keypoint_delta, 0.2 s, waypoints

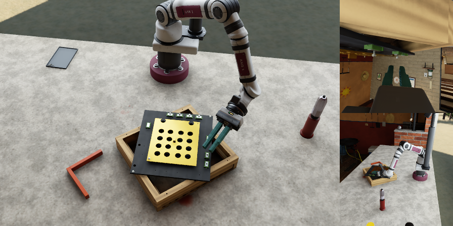R 126 854 646, -60 32 -73, 77 -3 -64, 13. Camera 966, 0 73 68, 100 0 0

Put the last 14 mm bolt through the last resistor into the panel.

R453482475482516532470504523
